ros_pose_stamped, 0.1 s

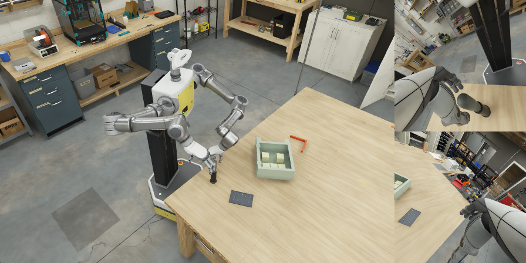R 476 -542 529, 0 0 -100, 100 0 0, 104, tips 9 -10 133, 25 112 135, 6 113 135, -11 113 131. L 424 -229 210, 8 0 -100, 94 34 7, 57, tips 13 -14 134, 25 -87 135, 7 -88 135, -11 -43 71. Base. Camera 844 -1337 1554, -32 66 -68, 91 42 -1
right_pose: {position: {x: 0.4762, y: -0.5417, z: 0.5292}, orientation: {x: -0.708, y: -0.707, z: 0.003, w: 0.001}}
right_gripper: {position: 0.1037}
right_thumb: {thumb_x: 0.0088, thumb_y: -0.0100, thumb_z: 0.1331}
right_index: {index_x: 0.0249, index_y: 0.1123, index_z: 0.1349}
right_middle: {middle_x: 0.0065, middle_y: 0.1128, middle_z: 0.1353}
right_ring: {ring_x: -0.0113, ring_y: 0.1132, ring_z: 0.1313}
left_pose: {position: {x: 0.4244, y: -0.2286, z: 0.2103}, orientation: {x: 0.573, y: 0.819, z: 0.024, w: 0.030}}
left_gripper: {position: 0.0573}
left_thumb: {thumb_x: 0.0126, thumb_y: -0.0142, thumb_z: 0.1341}
left_index: {index_x: 0.0255, index_y: -0.0875, index_z: 0.1351}
left_middle: {middle_x: 0.0073, middle_y: -0.0880, middle_z: 0.1351}
left_ring: {ring_x: -0.0107, ring_y: -0.0431, ring_z: 0.0710}
base: {forward: 0.0000, left: 0.0000, turn_left: 0.000}

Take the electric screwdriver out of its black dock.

right_pose: {position: {x: 0.4763, y: -0.5416, z: 0.5294}, orientation: {x: -0.707, y: -0.707, z: 0.003, w: 0.001}}
right_thumb: {thumb_x: 0.0088, thumb_y: -0.0099, thumb_z: 0.1331}
right_index: {index_x: 0.0249, index_y: 0.1122, index_z: 0.1349}
right_middle: {middle_x: 0.0065, middle_y: 0.1127, middle_z: 0.1354}
right_ring: {ring_x: -0.0114, ring_y: 0.1131, ring_z: 0.1314}
left_pose: {position: {x: 0.4237, y: -0.2283, z: 0.1776}, orientation: {x: 0.573, y: 0.819, z: 0.023, w: 0.032}}
left_gripper: {position: 0.0576}
left_thumb: {thumb_x: 0.0130, thumb_y: -0.0144, thumb_z: 0.1341}
left_index: {index_x: 0.0255, index_y: -0.0876, index_z: 0.1351}
left_middle: {middle_x: 0.0073, middle_y: -0.0881, middle_z: 0.1351}
left_ring: {ring_x: -0.0112, ring_y: -0.0435, ring_z: 0.0706}
base: {forward: 0.0001, left: -0.0001, turn_left: 0.001}
